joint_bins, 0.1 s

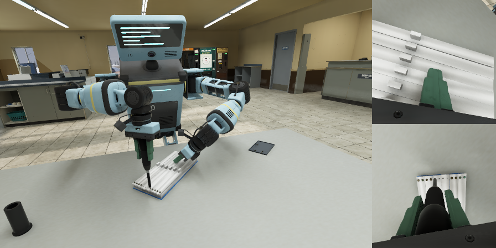R joints 123 20 -90 80 -90 91 96, 584 -92 168, 5 -2 -100, -58 -81 -1, 34. L joints 117 30 -113 90 -40 57 -95, 439 45 44, -45 -56 -69, -77 63 -1, 0. Torso joints 372. Base. Camera 1173 -84 474, -92 23 -32, 25 97 -4

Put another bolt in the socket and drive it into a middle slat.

128 128 128 128 128 128 128 1 128 128 128 128 128 128 128 0 128 128 128 128
